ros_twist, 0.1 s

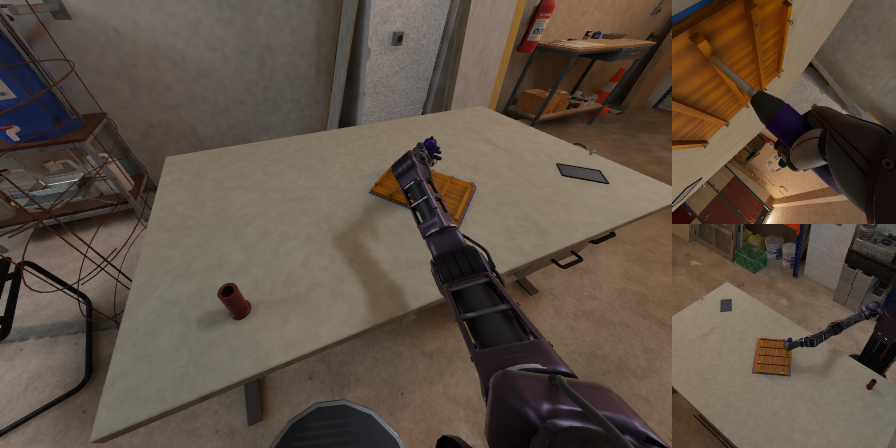R 716 -363 159, 23 -96 -17, 94 26 -19, 0, tips 13 44 99, 19 46 102, 4 29 99, -10 41 102, -22 38 90. Base. Head -5 45. Camera 131 -9 514, 70 -6 -71, -9 -100 0

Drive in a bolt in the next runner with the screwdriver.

twist: {linear: {x: 0.000, y: 0.000, z: 0.000}, angular: {x: 0.00, y: 0.00, z: 0.00}}
gripper: {position: 0.000}
thumb: {thumb_x: 0.000, thumb_y: 0.000, thumb_z: 0.000}
index: {index_x: 0.000, index_y: 0.000, index_z: 0.000}
middle: {middle_x: 0.000, middle_y: 0.000, middle_z: 0.000}
ring: {ring_x: 0.000, ring_y: 0.000, ring_z: 0.000}
little: {little_x: 0.000, little_y: 0.000, little_z: 0.000}
cmd_vel: {linear: {x: 0.000, y: 0.000}, angular: {z: 0.00}}
head: {pan: 0.00, tilt: 0.00}
